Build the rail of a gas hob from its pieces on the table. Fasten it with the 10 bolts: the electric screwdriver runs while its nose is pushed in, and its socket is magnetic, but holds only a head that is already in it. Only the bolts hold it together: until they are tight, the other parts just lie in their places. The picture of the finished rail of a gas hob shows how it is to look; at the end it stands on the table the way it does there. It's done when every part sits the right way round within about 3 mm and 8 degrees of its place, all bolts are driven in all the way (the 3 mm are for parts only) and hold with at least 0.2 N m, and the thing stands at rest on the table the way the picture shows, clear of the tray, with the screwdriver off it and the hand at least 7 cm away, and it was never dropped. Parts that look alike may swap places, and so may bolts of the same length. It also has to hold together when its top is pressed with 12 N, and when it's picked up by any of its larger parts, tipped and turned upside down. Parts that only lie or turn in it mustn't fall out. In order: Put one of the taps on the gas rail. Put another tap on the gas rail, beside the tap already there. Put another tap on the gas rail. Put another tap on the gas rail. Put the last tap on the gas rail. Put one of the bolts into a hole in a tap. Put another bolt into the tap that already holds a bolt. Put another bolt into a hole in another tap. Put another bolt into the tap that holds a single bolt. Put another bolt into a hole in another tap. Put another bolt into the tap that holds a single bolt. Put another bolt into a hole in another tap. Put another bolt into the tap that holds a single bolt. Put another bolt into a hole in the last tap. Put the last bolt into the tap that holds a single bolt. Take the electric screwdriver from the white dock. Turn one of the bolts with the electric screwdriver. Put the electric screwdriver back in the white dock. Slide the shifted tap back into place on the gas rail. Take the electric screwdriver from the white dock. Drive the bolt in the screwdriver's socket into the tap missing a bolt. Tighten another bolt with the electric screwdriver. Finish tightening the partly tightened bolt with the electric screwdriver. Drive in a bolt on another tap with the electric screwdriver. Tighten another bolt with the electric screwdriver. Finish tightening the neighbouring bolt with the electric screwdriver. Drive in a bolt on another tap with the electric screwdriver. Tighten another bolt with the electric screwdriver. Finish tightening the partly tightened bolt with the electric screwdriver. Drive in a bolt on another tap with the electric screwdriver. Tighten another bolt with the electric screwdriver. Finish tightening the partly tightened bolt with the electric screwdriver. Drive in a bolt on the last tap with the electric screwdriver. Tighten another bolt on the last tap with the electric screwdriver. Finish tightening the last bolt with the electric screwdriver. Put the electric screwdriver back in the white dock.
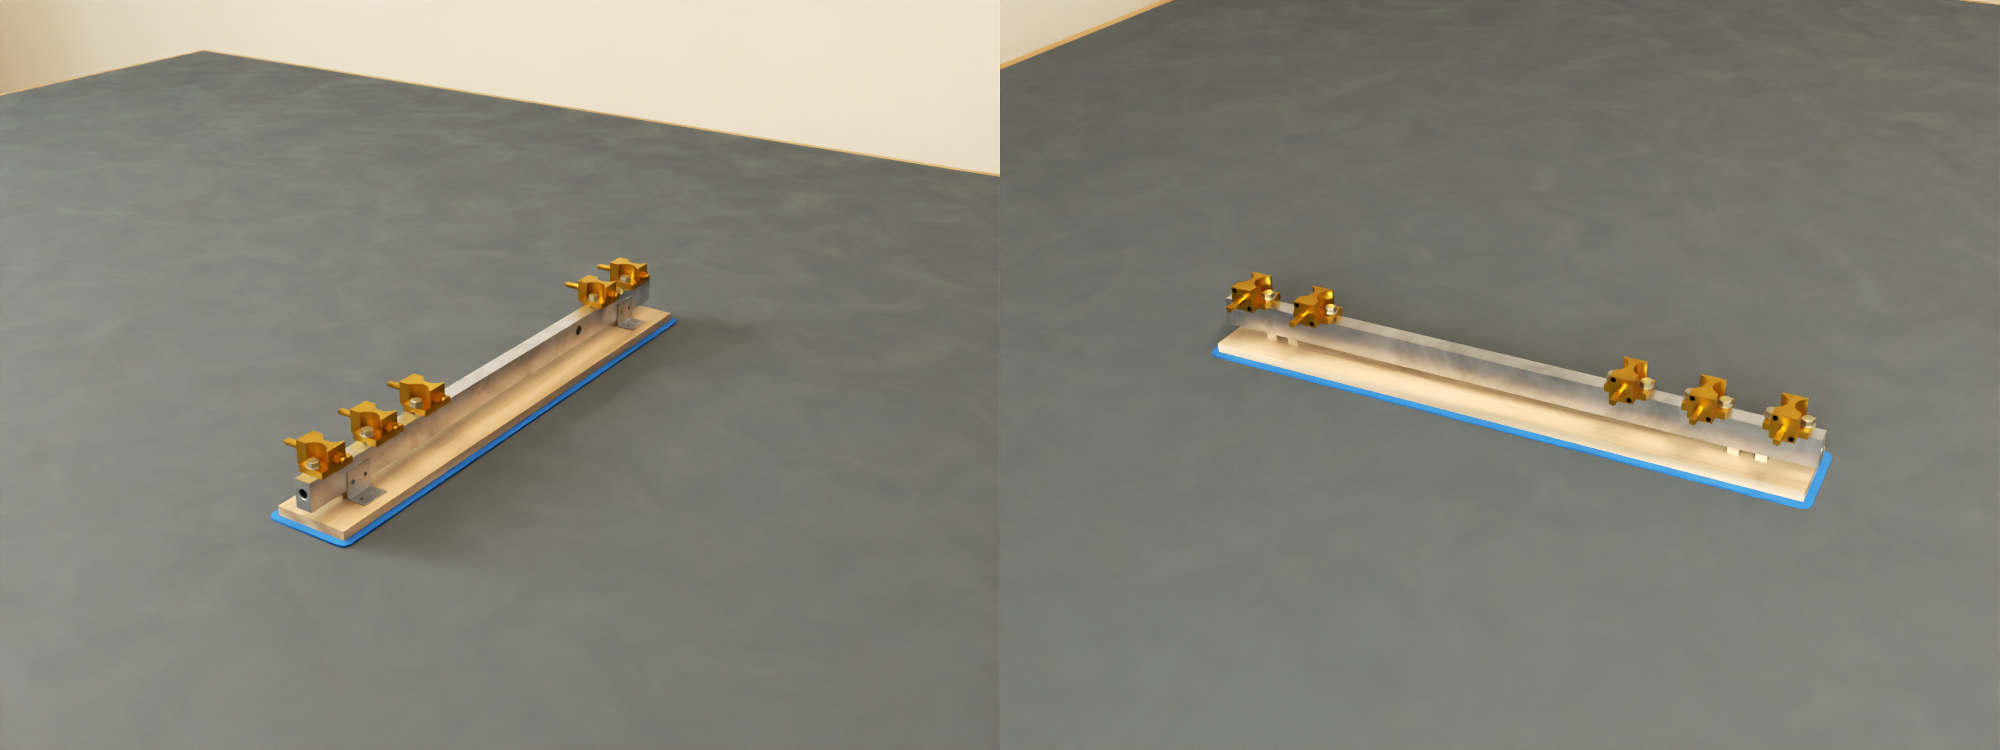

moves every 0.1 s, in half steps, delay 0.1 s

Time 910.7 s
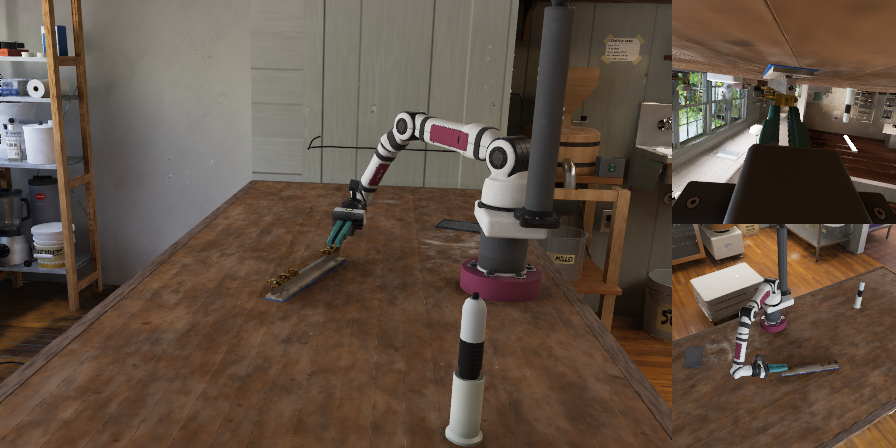C515 R503608609472526408596502471008

hold
hold
R500500500500500500540
R500496500
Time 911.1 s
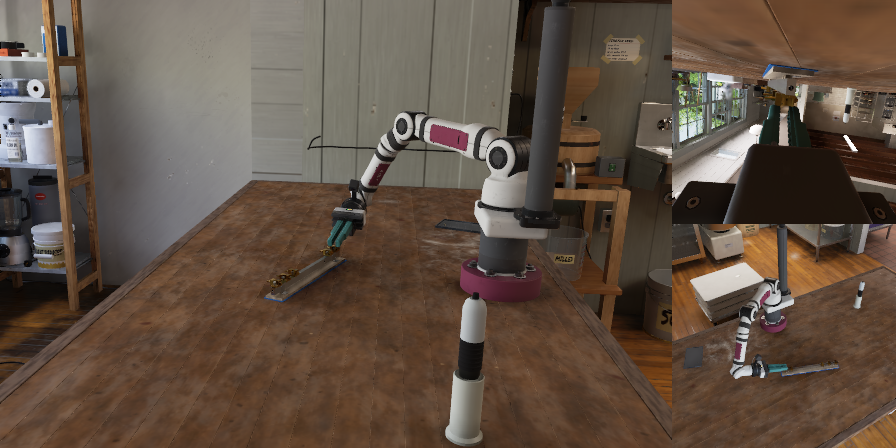C515 R503608609472526408596502471008

R500492500
R500490500
R500490500
hold
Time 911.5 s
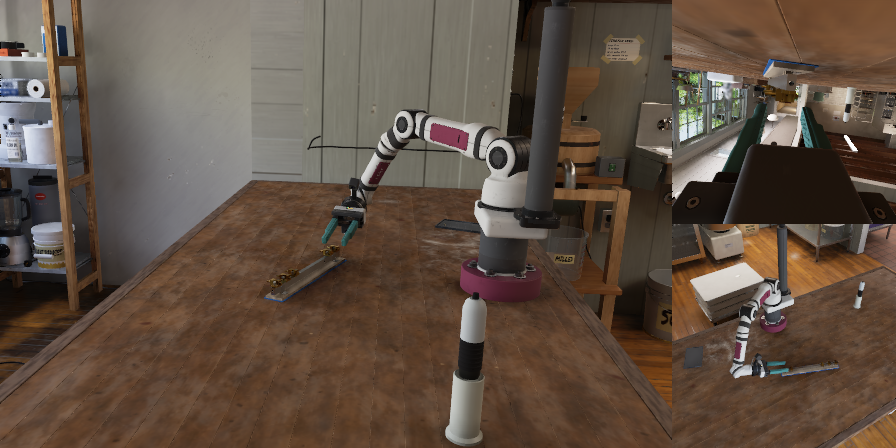C515 R503607609472526408596502471045

R500498500
hold
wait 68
R501498501500500500468
R510486507503502500500
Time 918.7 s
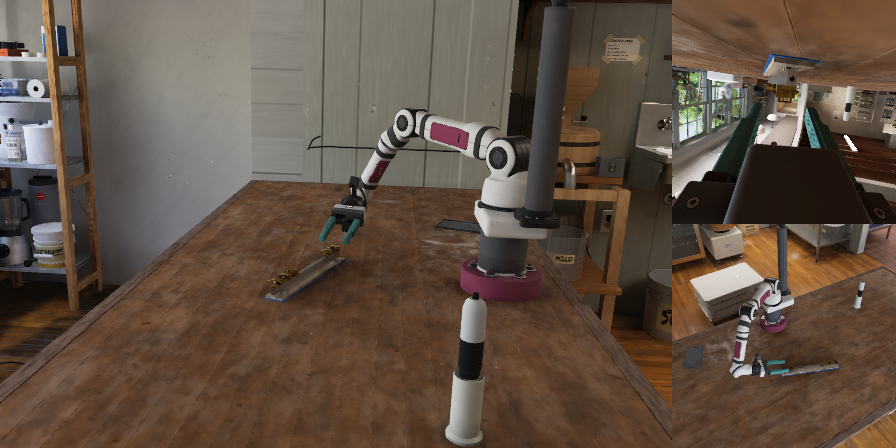C515 R503606609472526408596502471048

R521476518506504500500
R539474541516510496500
R554480562524518490500
R565488577532524484500
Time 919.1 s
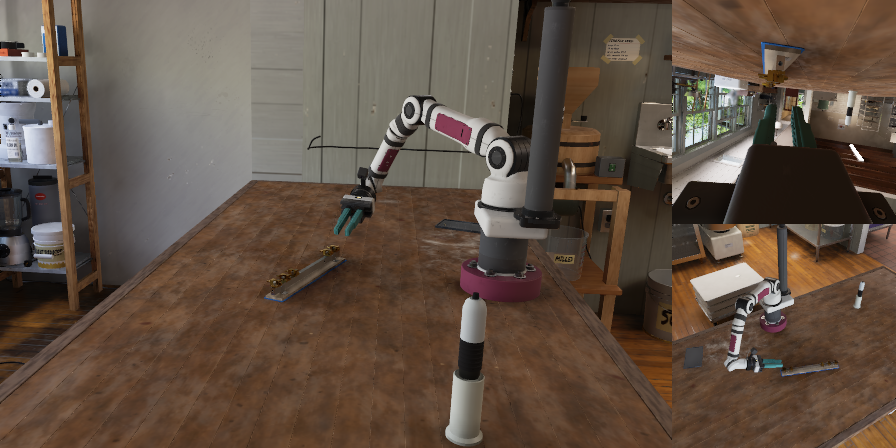C515 R510601615467534412594502466016

R569496584537528483500
R569504587538530478500
R567508588538530476500
R569510590538530473500
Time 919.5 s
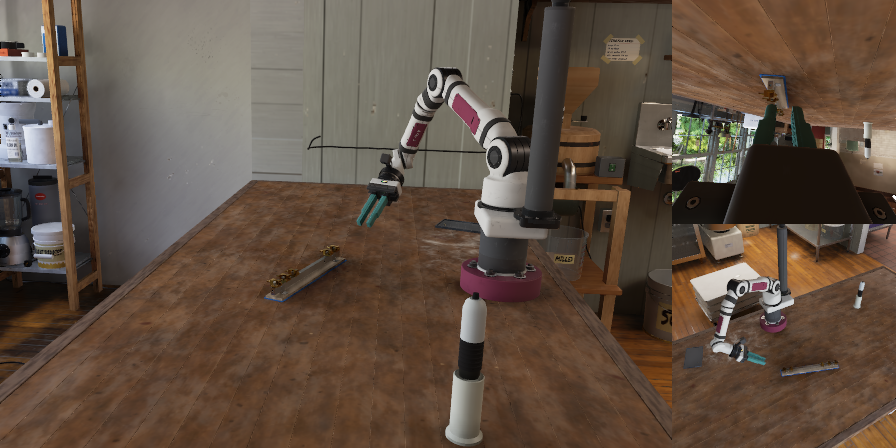C515 R524601632456559432585501447016

R572512590536530471500
R573516591534530471500
R573518591532528470500
R573516591529528467500
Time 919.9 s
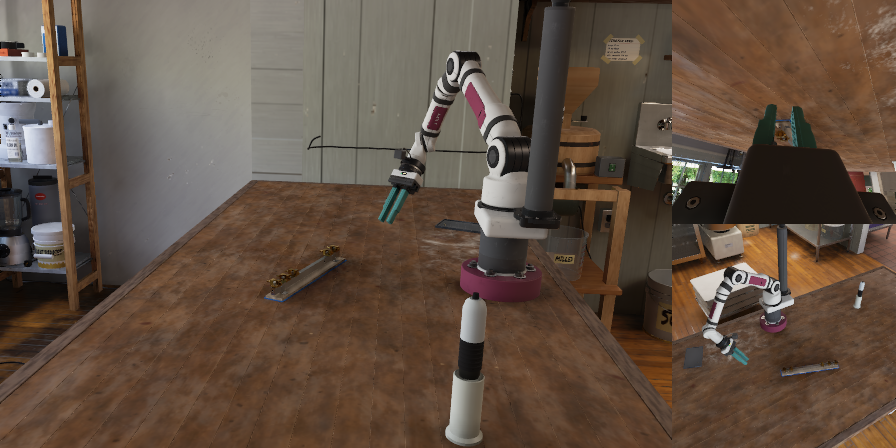C515 R539603650458581458571501430016

R575514590526528467500
R575512590524526470500
R575514587522524471500
R575516584521522470500
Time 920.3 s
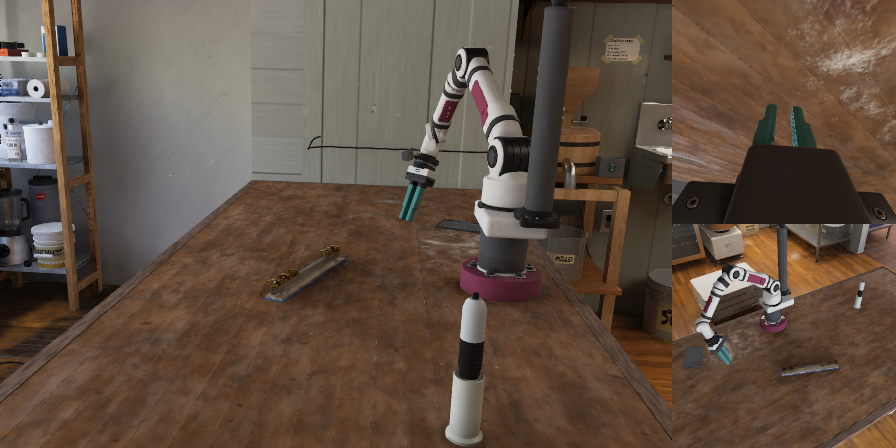C515 R555606668471594480556500417016

R576516583518522470500
R579514580515522473500
R579512577514520474500
R573516571511516477500
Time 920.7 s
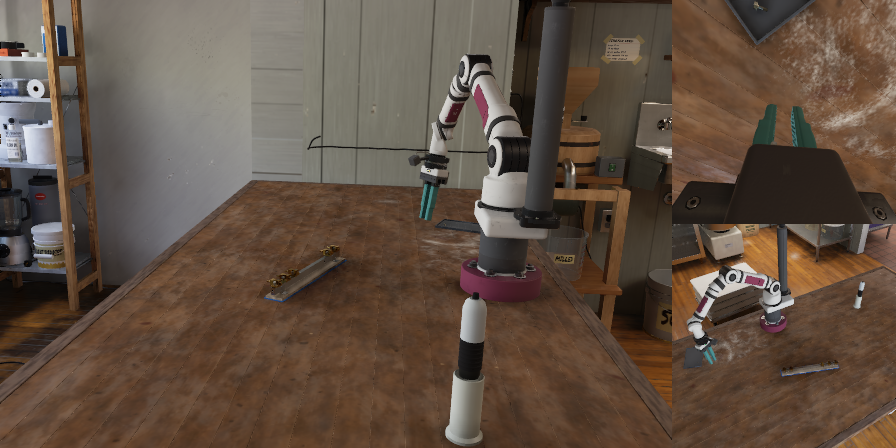C515 R571609684488599493543499410016

R566518564510512482500
R557518553508510486500
R546518545506506491500
R532518534503502494500
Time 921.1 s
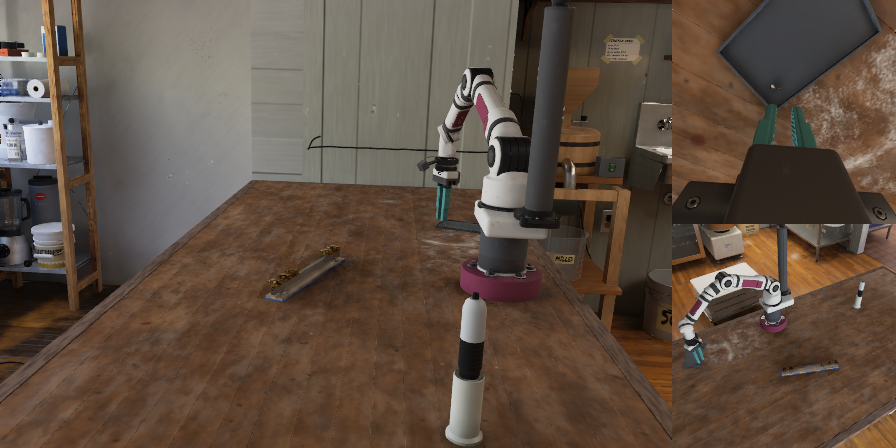C515 R584612696499600499535499406016

R520516522
R509510511
R503504506
hold
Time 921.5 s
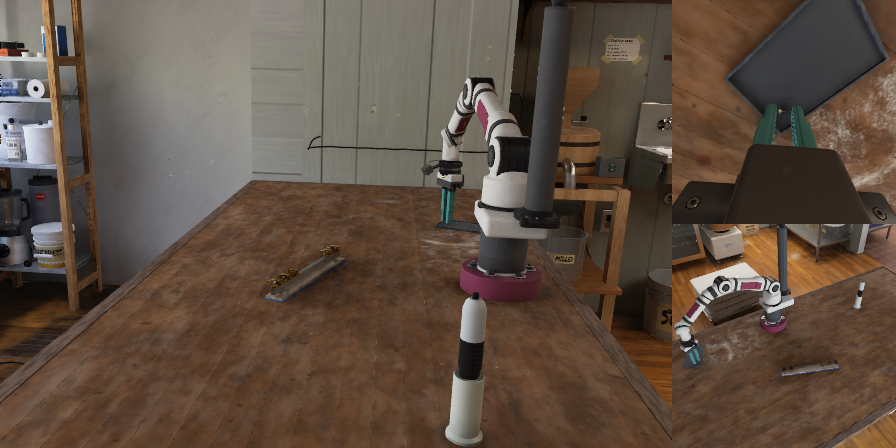C515 R588615700501600499535499406016

hold
R500500500
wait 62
R500502500500500500503
R500508500
R500512500
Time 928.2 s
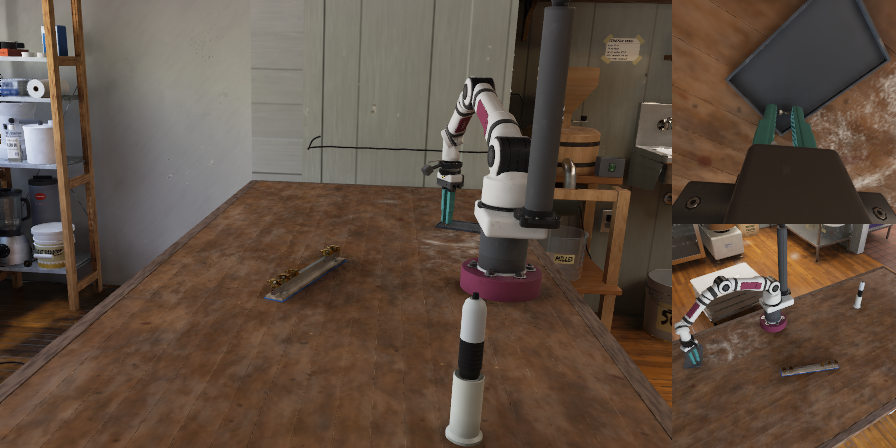C515 R588615700501600500535499406016

R500510500
R501508499
R501506499
hold
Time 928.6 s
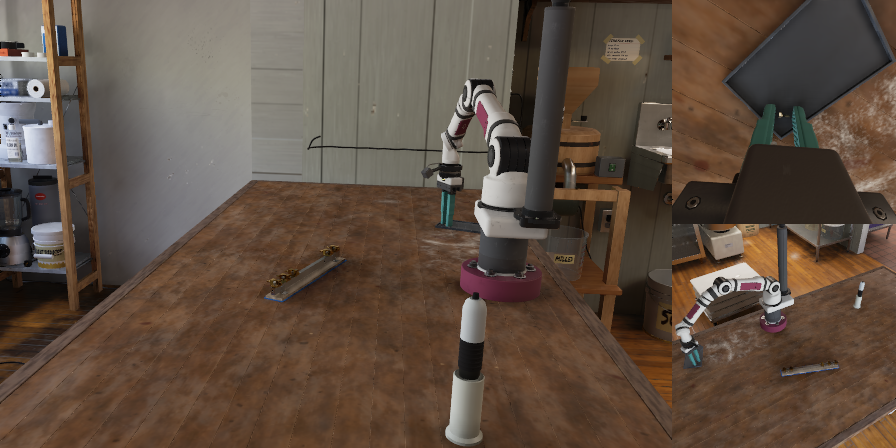C515 R588618700501600500535499406019

R500502500
R500500500500500500490
R500500500
hold
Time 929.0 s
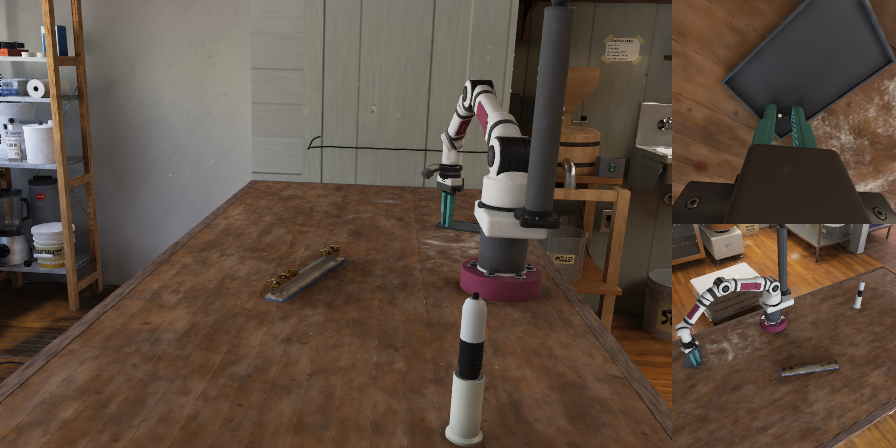C515 R588618700501600500535499406013

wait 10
R503498503
R511496506
R516494507
R513500507
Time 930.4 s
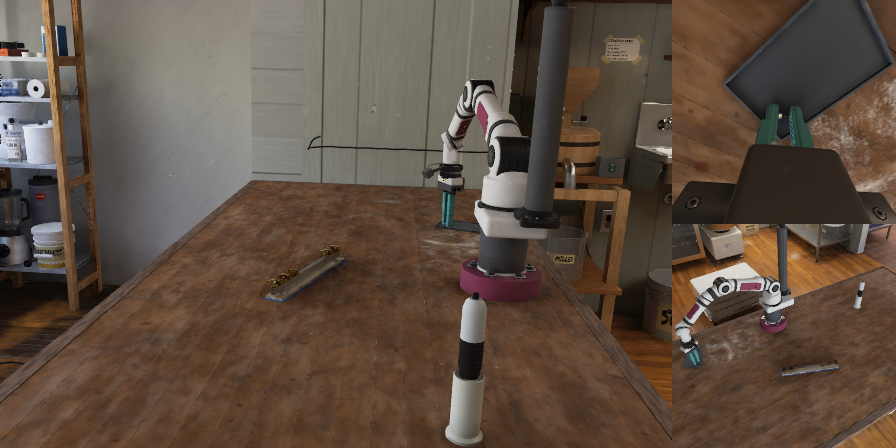C515 R589617701501600500535499406013

R507504504
R503504503
hold
hold
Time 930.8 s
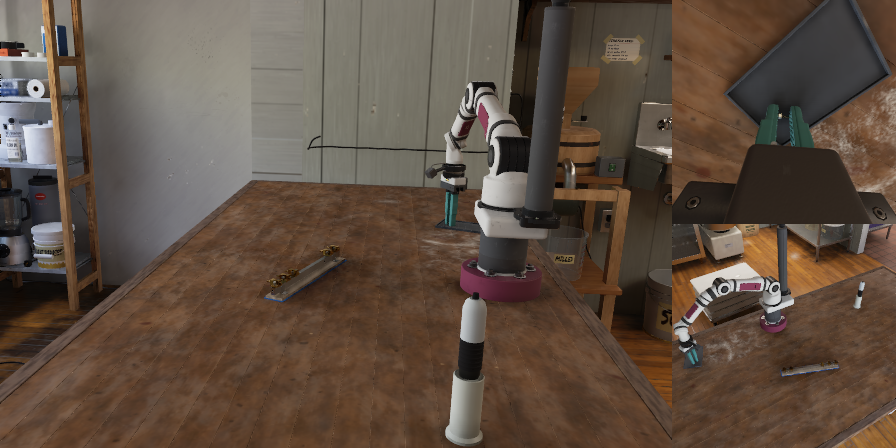C515 R591618701501600499535499406013

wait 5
R500500500500500500514
R500500500500500500506
hold
hold
R500498500
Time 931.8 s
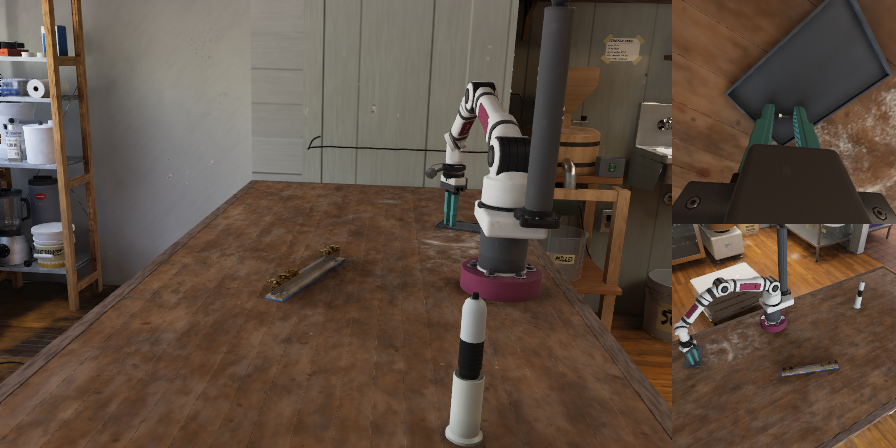C515 R591618702501600500535499406019

R503492500
R503486500500506500497
R501482499500524500500
R500482497500542500500
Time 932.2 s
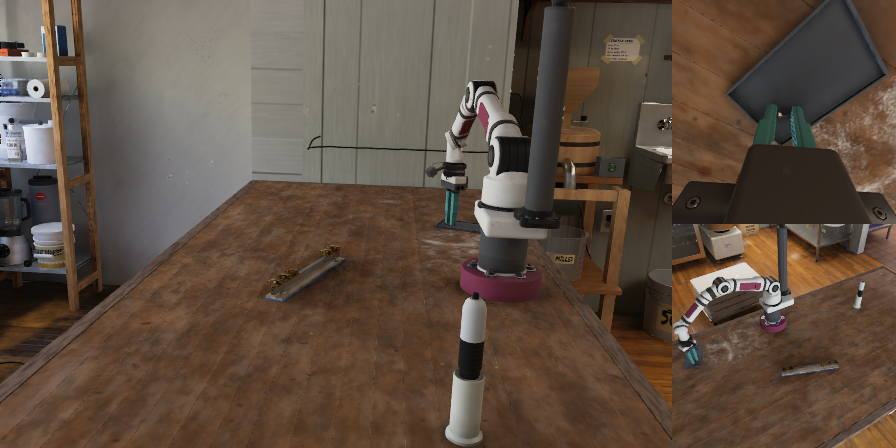C515 R591616701501600500533499406016

R500486497500556500500
R499492496500564500500
R499494496500568500500
R500496497500568500500
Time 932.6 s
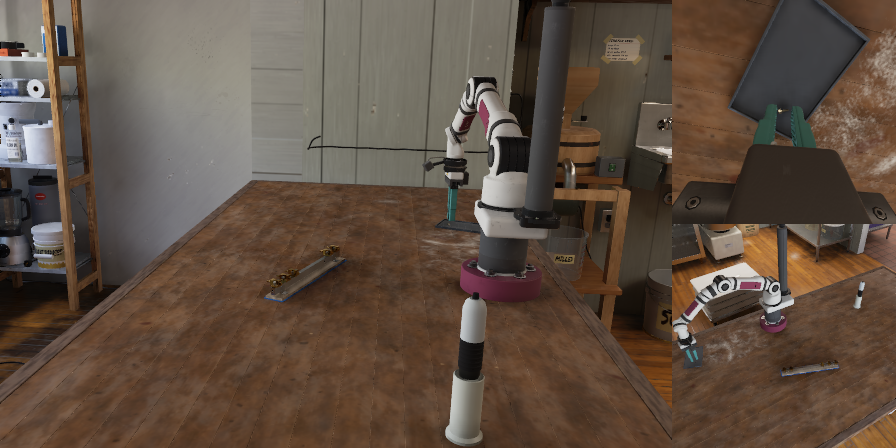C515 R591613701501600499496499400016

R500498497501568501500
R499500499501568501500
R497502497500568500500
R497502497500568500500
